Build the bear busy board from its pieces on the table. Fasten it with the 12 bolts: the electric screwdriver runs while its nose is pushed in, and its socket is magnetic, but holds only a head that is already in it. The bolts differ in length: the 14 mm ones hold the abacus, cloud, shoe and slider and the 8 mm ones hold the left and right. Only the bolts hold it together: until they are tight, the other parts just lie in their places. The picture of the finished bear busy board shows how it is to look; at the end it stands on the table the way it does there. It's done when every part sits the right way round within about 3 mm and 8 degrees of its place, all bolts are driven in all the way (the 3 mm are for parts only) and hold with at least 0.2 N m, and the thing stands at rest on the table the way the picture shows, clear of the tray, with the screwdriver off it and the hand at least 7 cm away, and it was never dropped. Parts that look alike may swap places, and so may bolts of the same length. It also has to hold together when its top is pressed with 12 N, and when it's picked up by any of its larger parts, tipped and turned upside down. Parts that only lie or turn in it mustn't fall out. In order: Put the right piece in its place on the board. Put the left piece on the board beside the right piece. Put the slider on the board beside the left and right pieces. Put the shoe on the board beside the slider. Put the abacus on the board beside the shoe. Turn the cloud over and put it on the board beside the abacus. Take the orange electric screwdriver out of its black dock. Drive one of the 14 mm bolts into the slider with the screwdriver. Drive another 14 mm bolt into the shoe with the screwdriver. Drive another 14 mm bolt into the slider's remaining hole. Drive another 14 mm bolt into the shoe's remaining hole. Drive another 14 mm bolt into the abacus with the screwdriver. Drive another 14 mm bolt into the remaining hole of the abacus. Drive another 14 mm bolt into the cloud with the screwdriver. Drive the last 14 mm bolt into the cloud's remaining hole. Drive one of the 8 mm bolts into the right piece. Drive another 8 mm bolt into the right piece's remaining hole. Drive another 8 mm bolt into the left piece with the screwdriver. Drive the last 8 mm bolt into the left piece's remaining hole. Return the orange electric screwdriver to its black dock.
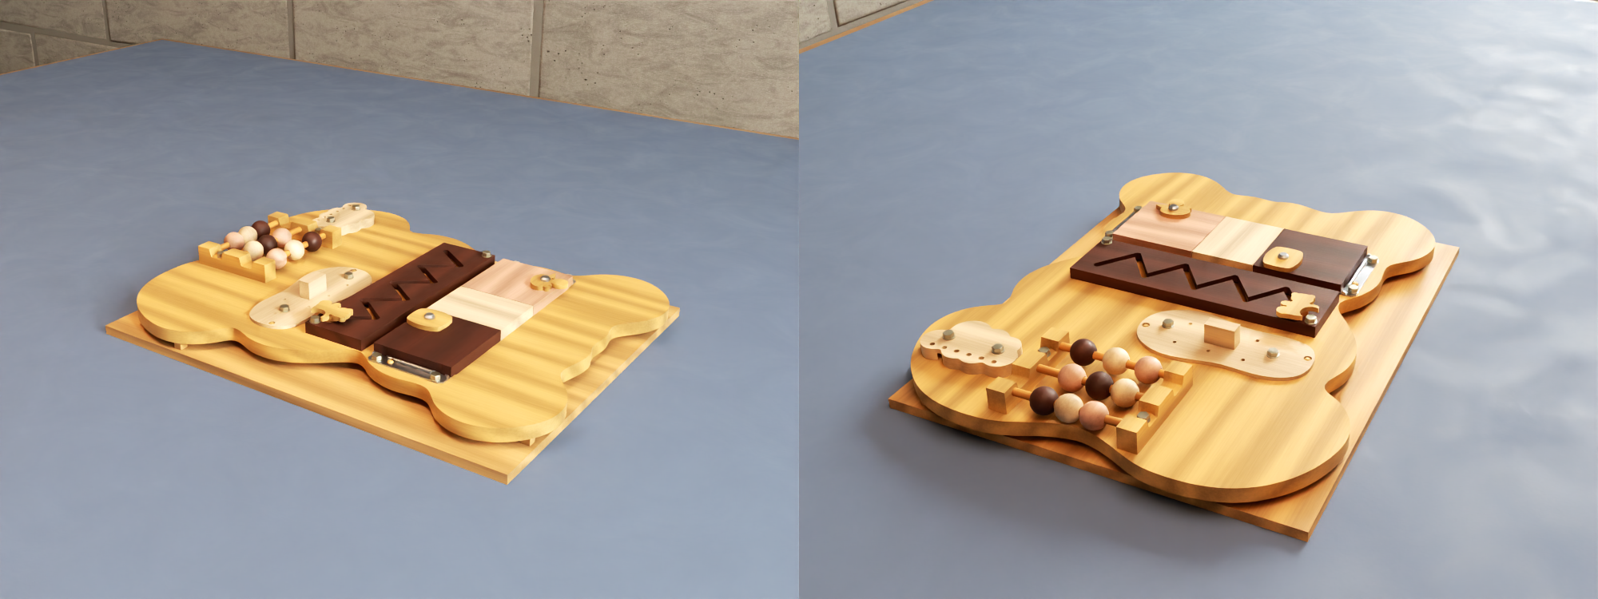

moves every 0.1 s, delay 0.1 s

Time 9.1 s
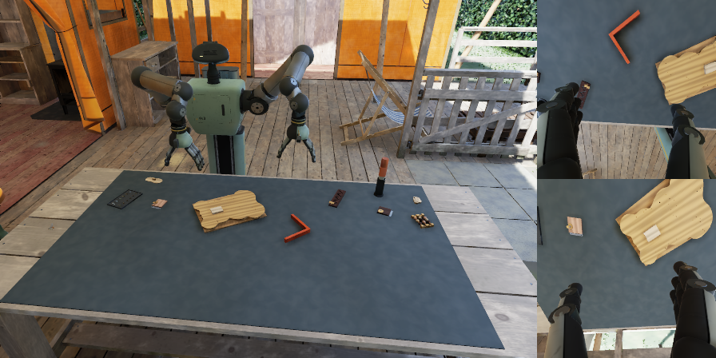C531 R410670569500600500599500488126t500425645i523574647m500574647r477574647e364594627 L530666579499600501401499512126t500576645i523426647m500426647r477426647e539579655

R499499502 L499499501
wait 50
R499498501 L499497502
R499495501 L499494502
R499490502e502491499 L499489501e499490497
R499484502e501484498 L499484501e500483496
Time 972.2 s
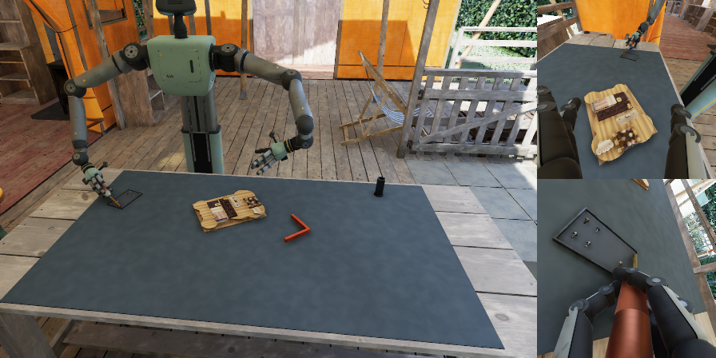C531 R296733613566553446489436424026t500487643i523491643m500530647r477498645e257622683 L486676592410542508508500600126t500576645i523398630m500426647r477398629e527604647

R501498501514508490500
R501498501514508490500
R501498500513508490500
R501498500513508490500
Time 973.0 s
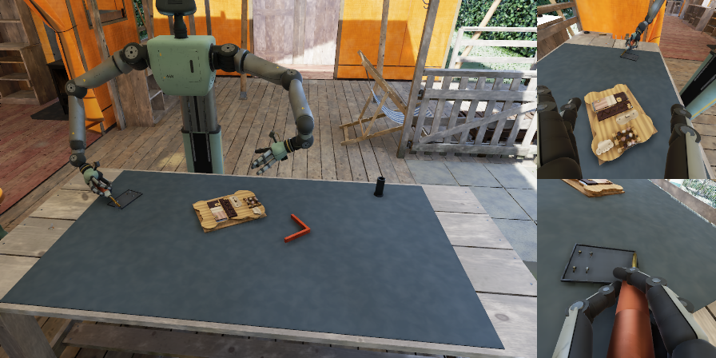C531 R297732613571551452456480413025t500487643i523491643m500530647r477498645e257623684 L486676592410542508509500600126t500576645i523398630m500426647r477398629e527604647

R502498501513508490500
R502498500513508490500
R502498500513508490500
R502498500511506492500
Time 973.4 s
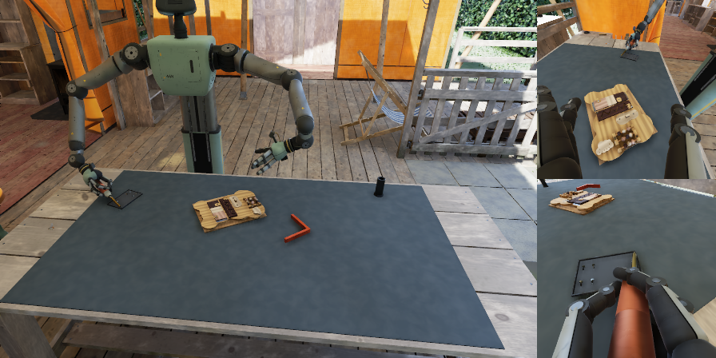C531 R297731613574549453444505417025t500487643i523491643m500530647r477498645e258625685 L486676592410542508509500600126t500576645i523398630m500426647r477398629e527604647

R501500500502501499500
R501500500492496507500
R501501500487493511500t500523488
R500501499487492512500
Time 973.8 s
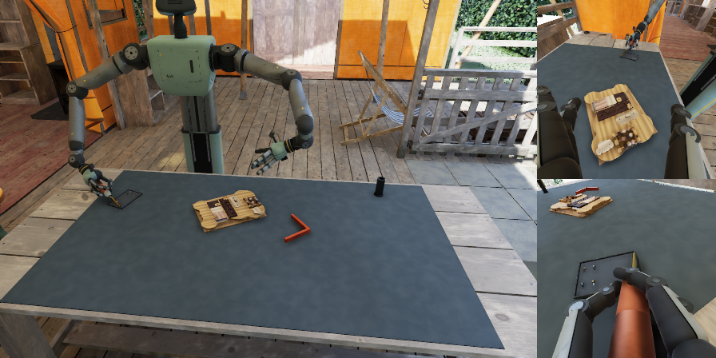C531 R297732613573550453447497415025t500487643i523491643m500530647r477498645e258624685 L486676592410542508509500600126t500576645i523398630m500426647r477398629e527604647

R500500499487492511500
R500500500486492511500
R500501500486492512500
R501501500486492512500
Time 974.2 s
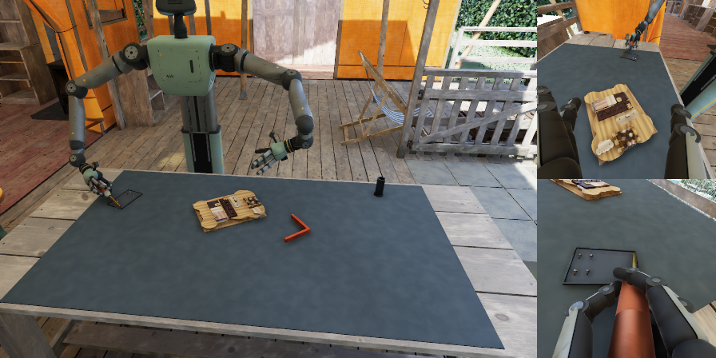C531 R297732613570552451460472413025t500487643i523491643m500530647r477498645e257623685 L486676592410542508509500600126t500576645i523398630m500426647r477398629e527604647

R501500500487492511500
R501501500487493511500
R501501500486492512500
R501501500486492512500
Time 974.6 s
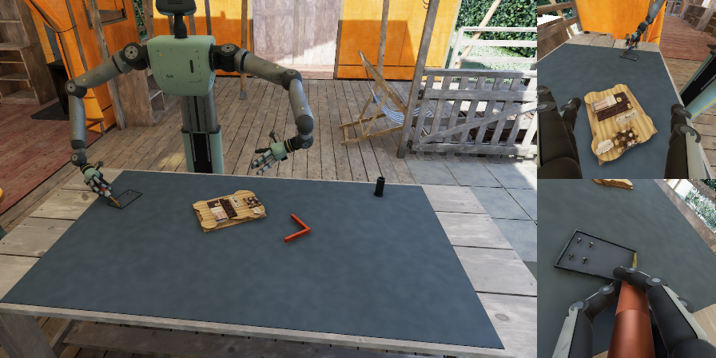C531 R296733613567553448476449417025t500487643i523491643m500530647r477498645e257623685 L486676592410542508509500600126t500576645i523398630m500426647r477398629e527604647

R500500500487492512500
R501501500487492511500
R501501500486492511500
R501500500487493511500i500499500
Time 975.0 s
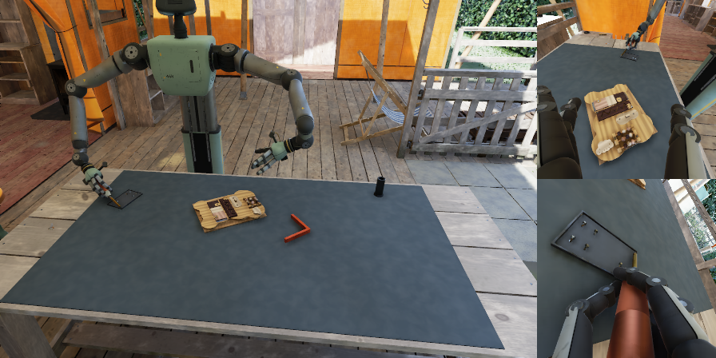C531 R296733613565552445495431428025t500487643i523491643m500530647r477498645e257623685 L486676592410542508508500600126t500576645i523398630m500426647r477398629e527604647

R501500500493495508500
R501500500498498503500
hold
hold
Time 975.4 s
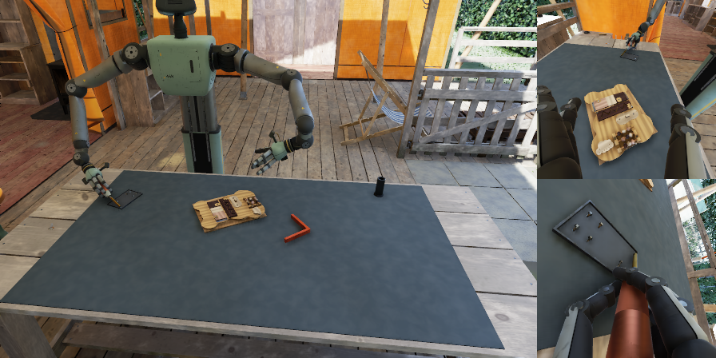C531 R296733612564552444501426433025t500487643i523491643m500530647r477498645e257623685 L486676592410542508508500600126t500576645i523398630m500426647r477398629e527604647

hold
hold
Re504520543
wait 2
Ri500501500r500497499
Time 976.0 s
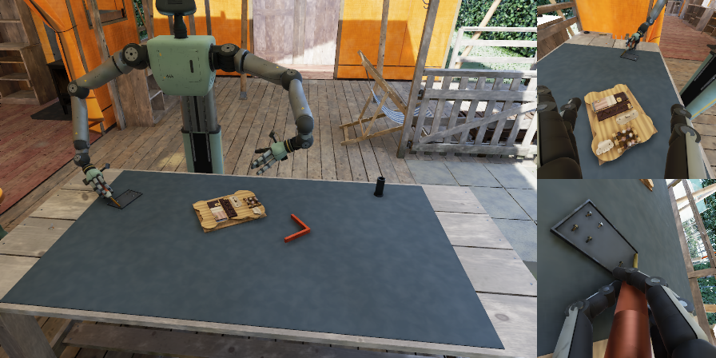C531 R296734612564552444501426433026t500487643i523491643m500530647r477497645e258627694 L486676592410542508509500600126t500576645i523398630m500426647r477398629e527604647

hold
hold
hold
hold
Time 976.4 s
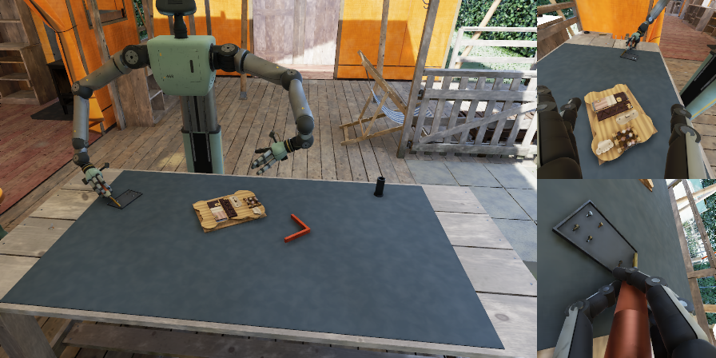C531 R296733612564553444502426433026t500487643i523491643m500530647r477498645e258628696 L486676592410542508508500600126t500576645i523398630m500426647r477398629e527604647

hold
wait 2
R501498501
R501497502
R500495504500500502500
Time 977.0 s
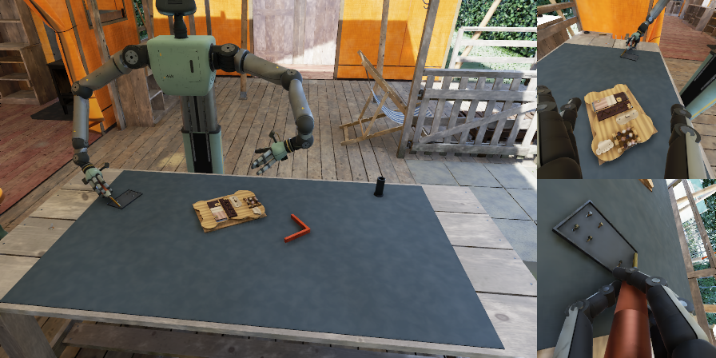C531 R296733612564553444502426432026t500486643i523491643m500530647r477498645e258627696 L486676592410542508508500600126t500576645i523398630m500426647r477398629e527604647

R498492505
R497486505500499503500
R497481503500498505500
R503478498502497511500
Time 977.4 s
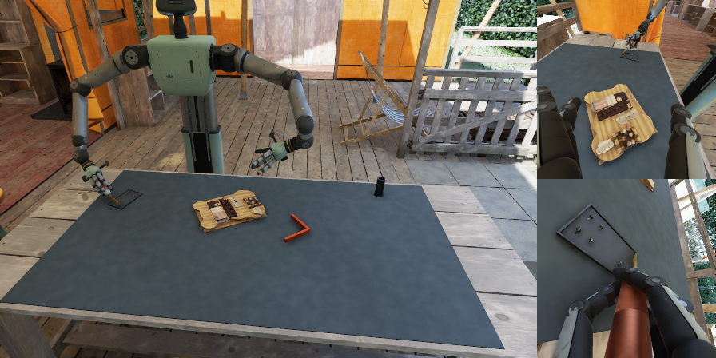C531 R295729614562555445505427432026t500486643i523491643m500530647r477498645e255621698 L486676592410542508508500600126t500576645i523398630m500426647r477398629e527604647

R510477491504495518500
R517474485506492525500
R521473483509490529500
R521471483510489530500
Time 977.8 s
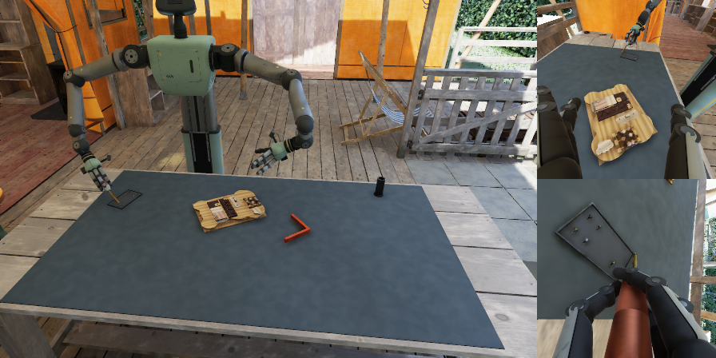C531 R300720609547576455532438429026t500486643i523491643m500530647r477498645e252611694 L486676592410542508508500600126t500576645i523398630m500426647r477398629e527604647

R520471484510488528500
R519472483512487527500
R521473482514486526500
R518477484512489521500
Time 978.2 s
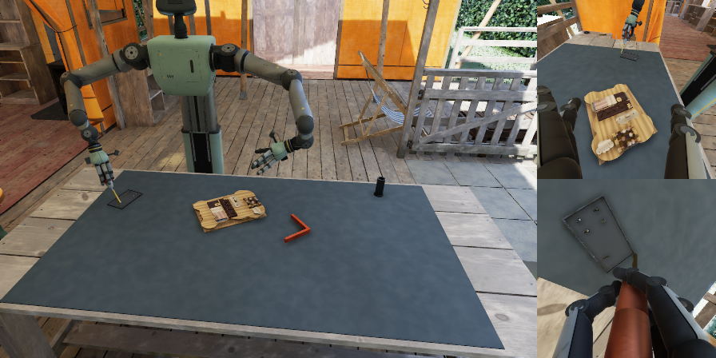C531 R308708602516596476566471431026t500487643i523491643m500530647r477497645e258618675 L486676592410542508509500600126t500576645i523398630m500426647r477398629e527604647

R512484488509492515500t500523487
R510488492508494511500r500496498e522497454
R511489493507494510500e520479451
R510489493507494510500e521466451
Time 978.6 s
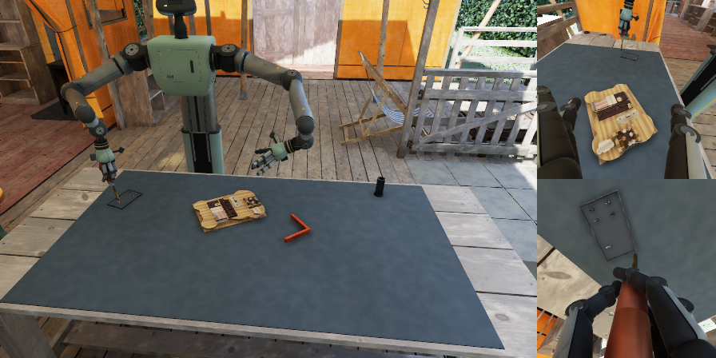C531 R313702597497599490578496438026t500487643i523491643m500530647r477497645e267617654 L486677592410542508508500600126t500576645i523398630m500426647r477398629e527604648

R508488493507495510500r500497498e524462453
R504491496505497507500e519472468
R501495499503499503500
Rr500497499
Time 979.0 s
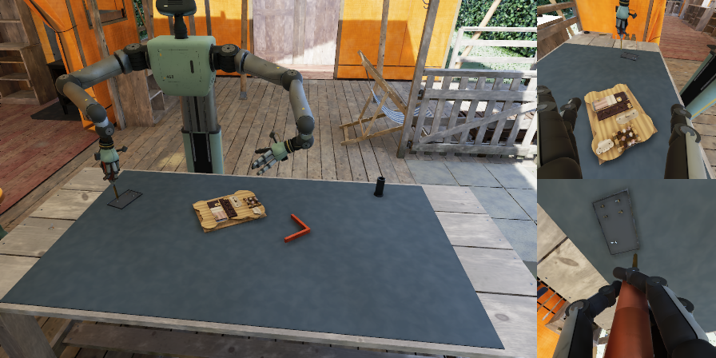C531 R316698594485599498582511443025t500487643i523491643m500530647r477497644e274605640 L486677592410542508509500600126t500576645i523398630m500426647r477398629e527604647

hold
R499498501
hold
hold
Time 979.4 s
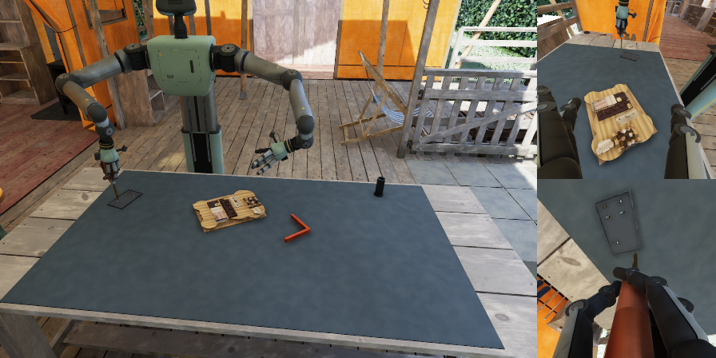C531 R315698594485599498582511443025t500487643i523491643m500530647r477497645e274605640 L486676592410542508508500600126t500576645i523398630m500426647r477398629e527604647

hold
hold
hold
hold
hold
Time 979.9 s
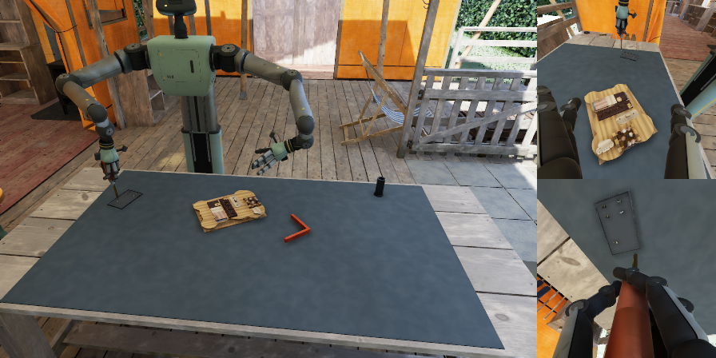C531 R315698594485599498582511443025t500487643i523491643m500530647r477497645e274605640 L486676592410542508508500600126t500576645i523398630m500426647r477398629e527604647

hold
hold
hold
hold
Rr500497499
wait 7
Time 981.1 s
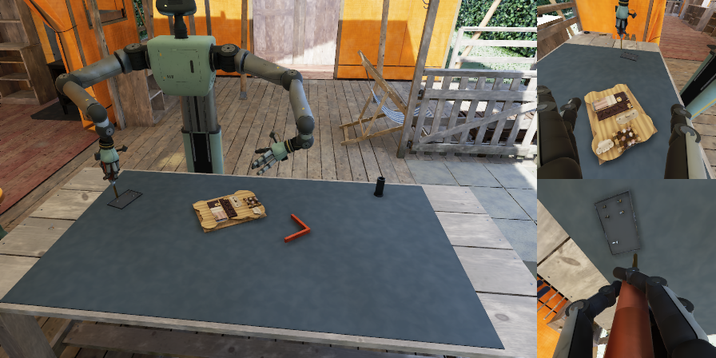C531 R315698594485599498582511443025t500487643i523491643m500530647r477498645e274605640 L486676592410542508509500600126t500576645i523398630m500426647r477398629e527604647

hold
hold
hold
hold
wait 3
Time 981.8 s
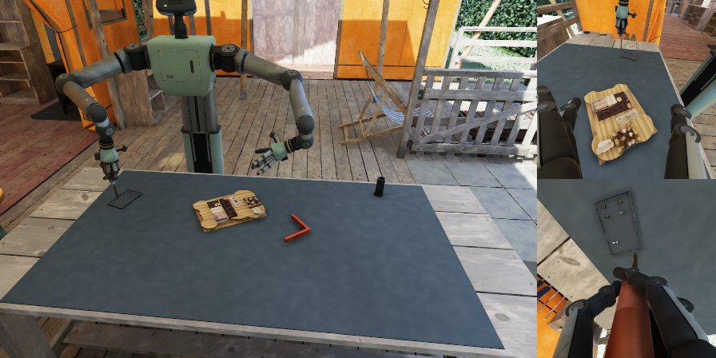C531 R315698594485599498582511443025t500487643i523491643m500530647r477498645e274605640 L486676592410542508509500600126t500576645i523398630m500426647r477398629e527604647

hold
hold
hold
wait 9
B500504500
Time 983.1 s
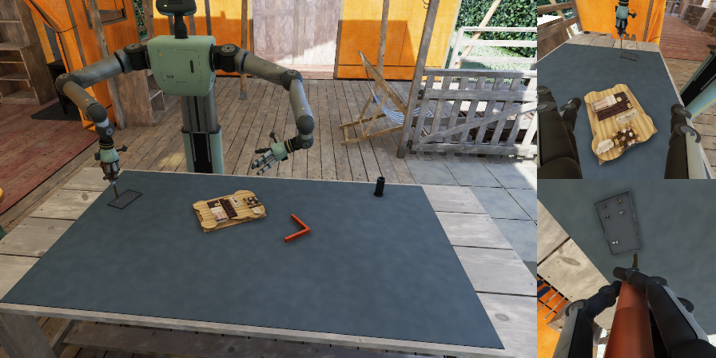C531 R315698594485599498582511443025t500487643i523491643m500530647r477498645e274605640 L486676592410542508509500600126t500576645i523398630m500426647r477398629e527604647

B500512500
B500520500
B499527500
B499533501
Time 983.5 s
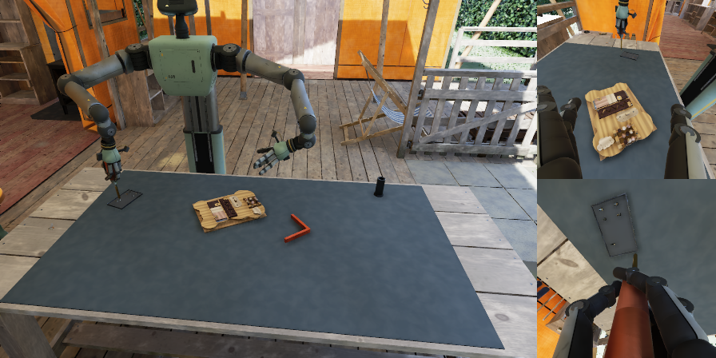C531 R321699594486599498582511443025t500487643i523491643m500530647r477497645e282605640 L491676591410542508509500600126t500576645i523398630m500426647r477398629e535604647

B499540501
B499546500
B499551500
B499554500
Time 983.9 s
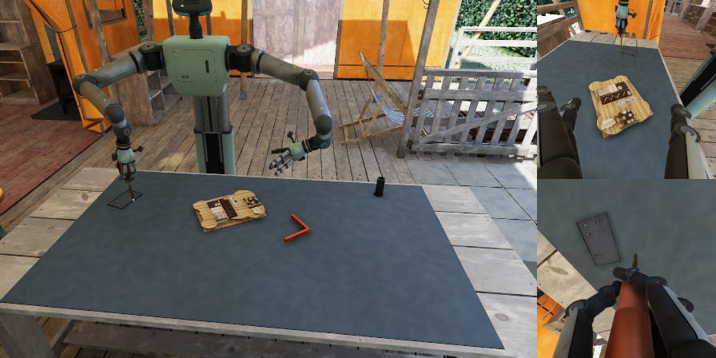C531 R340699593485599498582511443025t500487643i523491643m500530647r477497645e302605638 L511676591410542508508500600126t500576645i523398630m500426647r477398629e555604646

B499559501
B499563501
B499564501
Ri500499500 B499564500
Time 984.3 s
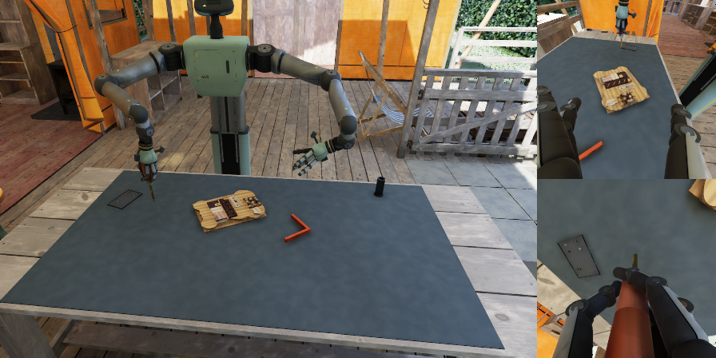C531 R367698591485599498582511444025t500487643i523491643m500530647r477497645e329605637 L538676589410542507508500600126t500576645i523398630m500426647r477398629e582604645

Rt500523488 B499566500
B499565501
B499563501
B499560501
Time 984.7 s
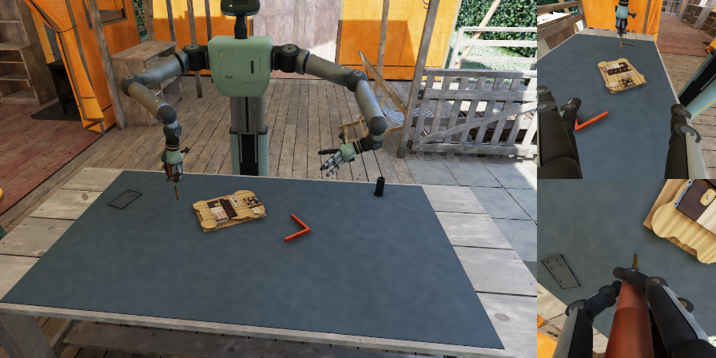C531 R396698589485599498582511444025t500487643i523491643m500530647r477497645e358605635 L567676587410542507508500600126t500576645i523398630m500426647r477398629e611604643

B499557500
B499553500
B499549501
Ri500499499 B499543501
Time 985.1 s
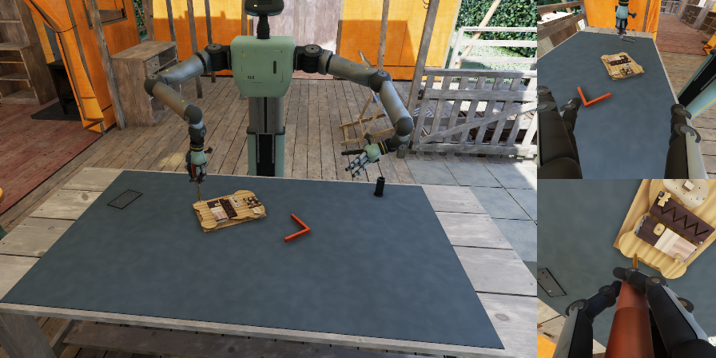C531 R421698587485599498582511444025t500487643i523491643m500530647r477497645e382605633 L592677586410542507508500600126t500576645i523398630m500426647r477398629e635604642

B500536500
B500529500
B500522500
B499515500
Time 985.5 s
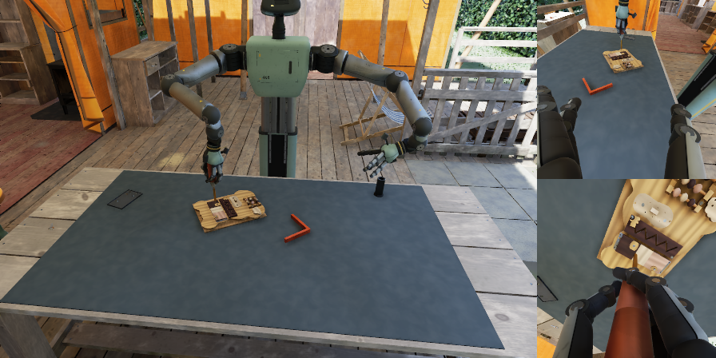C531 R436698586485599498582512444025t500487643i523491643m500530647r477497645e395605632 L607677585409542507508500600126t500576645i523398630m500426647r477398629e648604641

B500508500
hold
hold
hold
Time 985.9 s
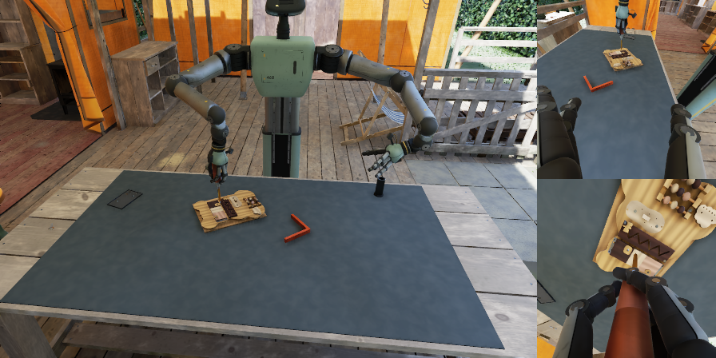C531 R439698586485599498582511444025t500487643i523491643m500530647r477497645e397605632 L610676585410542507508500600126t500576645i523398630m500426647r477398629e650604641

hold
hold
hold
hold
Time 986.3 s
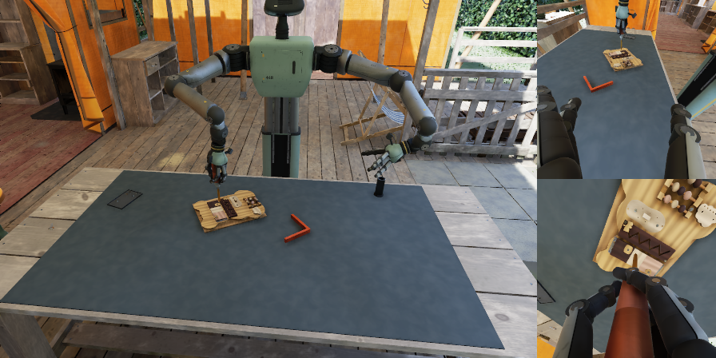C531 R439698586485599498582511444025t500487643i523491643m500530647r477497645e397605632 L610676585410542507508500600126t500576645i523398630m500426647r477398629e650604641

hold
Ri500501500
hold
hold
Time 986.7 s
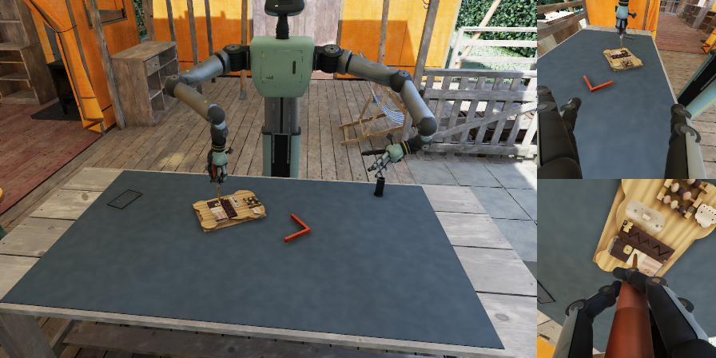C531 R439698586485599498582511444025t500487643i523491643m500530647r477498645e397605632 L610676585410542507508500600126t500576645i523398630m500426647r477398629e650604641

hold
Ri500500501
hold
hold
Ri500499500
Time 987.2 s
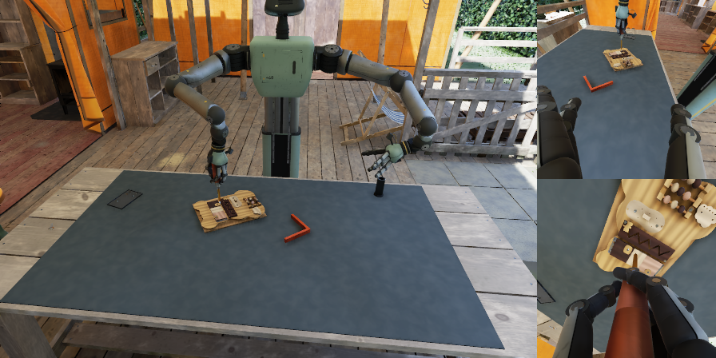C531 R439698586485599498582511444025t500487643i523491643m500530647r477498645e397605632 L610676585410542507508500600126t500576645i523398630m500426647r477398629e650604641

Ri500499499
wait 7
Rr500496498
hold
hold
hold
Rr500497499
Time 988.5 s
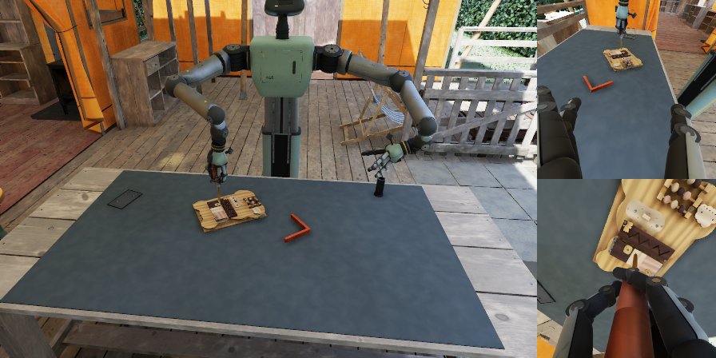C531 R439698586485599498582511444025t500487643i523491643m500530647r477497645e397605632 L610676585410542507508500600126t500576645i523398630m500426647r477398629e650604641

hold
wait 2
Rr500496498
R502498501500499500500 L495500502
R506498500500497500500e505496494 L490502501
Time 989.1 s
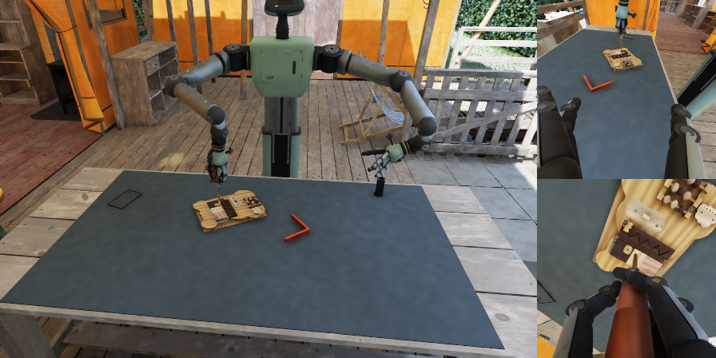C531 R439698586485599498582511444025t500487643i523491643m500530647r477497645e398605632 L609677585410542507508500600126t500576645i523398630m500426647r477398629e650604641

R514497500499494500500r500497498e508492490 L484505501500500501500e502505505
R521495500499492500500e512489486 L477508500500500502500
R528494498500489499500r500497499e518486482 L468512500500500502500
R536493497500485499500e524482477 L459515501500500502500
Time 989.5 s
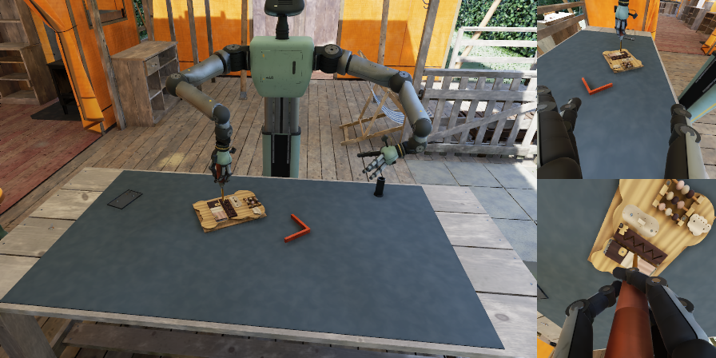C531 R446697585485599496587511453025t500487643i523491643m500530647r477497644e402601626 L601680585409540508508500600126t500576645i523398630m500426647r477398629e651607644

R541493497499483500500e530478474 L455518501500499502500
R543493499499482500500i500500501e535474474 L456519501500499503500
R543493498499482500500e538473476 L456518500500499503500
R541496498499483500500e538480479 L453519500500499503500
